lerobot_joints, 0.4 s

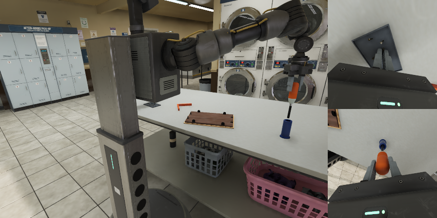R joints 117 49 -131 62 -81 25 -125, 552 -571 272, -1 0 -100, 68 -73 -1, 34. L joints 81 41 -114 55 -61 11 -26, 578 490 15, 0 0 -100, 72 -69 0, 5. Torso joints 743. Base. Camera -520 -654 492, 70 63 -32, 66 -75 -5
{"right_j1.pos": 117.2, "right_j2.pos": 48.9, "right_j3.pos": -131.5, "right_j4.pos": 61.9, "right_j5.pos": -81.0, "right_j6.pos": 25.1, "right_j7.pos": -124.7, "right_grip.pos": 31, "left_j1.pos": 80.5, "left_j2.pos": 41.3, "left_j3.pos": -114.3, "left_j4.pos": 55.0, "left_j5.pos": -60.7, "left_j6.pos": 10.6, "left_j7.pos": -25.9, "left_grip.pos": 5, "t1.pos": 743.1, "forward.pos": 0.0, "left.pos": 0.0, "turn_left.pos": 0.0}

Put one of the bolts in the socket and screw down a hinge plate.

{"right_j1.pos": 117.4, "right_j2.pos": 48.7, "right_j3.pos": -131.5, "right_j4.pos": 61.9, "right_j5.pos": -81.2, "right_j6.pos": 25.2, "right_j7.pos": -124.7, "right_grip.pos": 22, "left_j1.pos": 80.1, "left_j2.pos": 41.2, "left_j3.pos": -114.3, "left_j4.pos": 54.6, "left_j5.pos": -60.4, "left_j6.pos": 10.7, "left_j7.pos": -26.0, "left_grip.pos": 0, "t1.pos": 742.9, "forward.pos": 0.0, "left.pos": 0.0, "turn_left.pos": 0.0}
